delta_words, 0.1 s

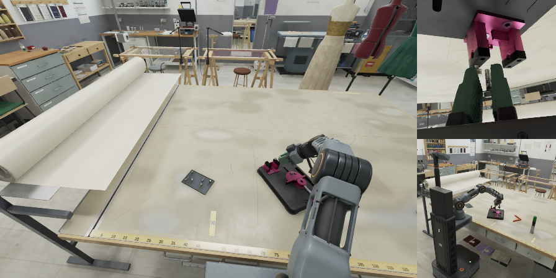R 380 625 583, -48 82 33, -59 -2 -81, 13. Base. Camera 1502, 0 64 77, 100 0 0

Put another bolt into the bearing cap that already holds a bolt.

R right 6 down 8 away 1 tipaway 1 ccw 1 close 6 B500500500
